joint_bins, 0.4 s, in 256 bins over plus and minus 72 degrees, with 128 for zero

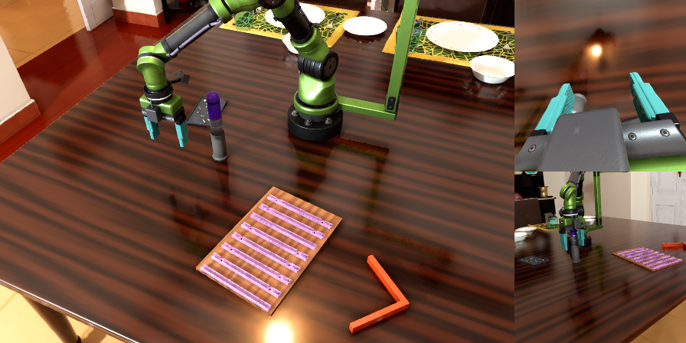R joints 20 30 -27 92 -5 72 -71, 349 -289 126, 0 0 -100, 0 -100 0, 80. Camera 1064 321 819, -66 -33 -68, -41 91 -4

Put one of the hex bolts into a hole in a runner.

133 122 112 142 135 123 143 217
